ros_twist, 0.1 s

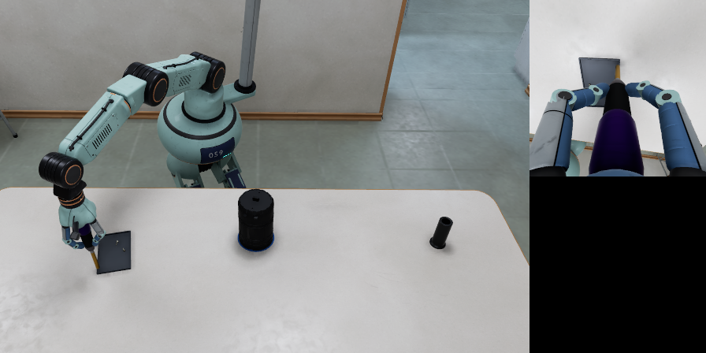R 361 -565 131, 0 1 -100, -74 -67 -1, 22, tips 0 -20 146, 17 9 146, -15 8 145. Base. Camera 1316 -610 1109, -63 40 -66, 53 85 1

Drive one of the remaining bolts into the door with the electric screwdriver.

twist: {linear: {x: -0.050, y: 0.022, z: 0.029}, angular: {x: 0.00, y: 0.00, z: 0.00}}
gripper: {position: 0.024}
thumb: {thumb_x: 0.000, thumb_y: 0.000, thumb_z: 0.000}
index: {index_x: 0.000, index_y: 0.000, index_z: 0.000}
middle: {middle_x: 0.000, middle_y: 0.000, middle_z: 0.000}
cmd_vel: {linear: {x: 0.000, y: 0.000}, angular: {z: 0.00}}
